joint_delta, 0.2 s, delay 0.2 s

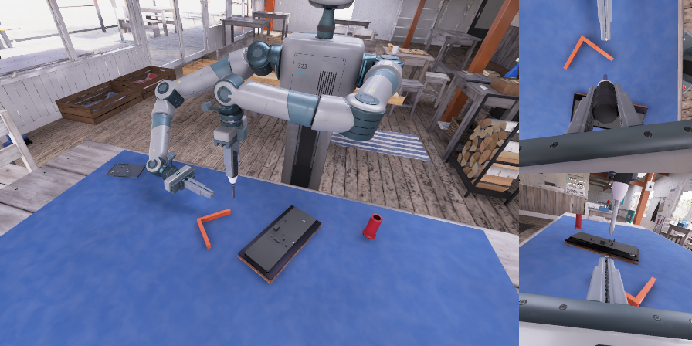R joints 35 66 -72 85 -8 60 -128, 504 -299 87, 17 98 -13, 99 -17 4, 2. L joints 88 -8 -84 82 -93 96 -3, 526 -193 247, 0 0 -100, -100 6 0, 32. Torso joints 733. Base. Camera 1121 57 726, -77 -20 -61, -29 96 4

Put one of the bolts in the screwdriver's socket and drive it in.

R493432504507543474490503 L502499501500501501501490 B500500500
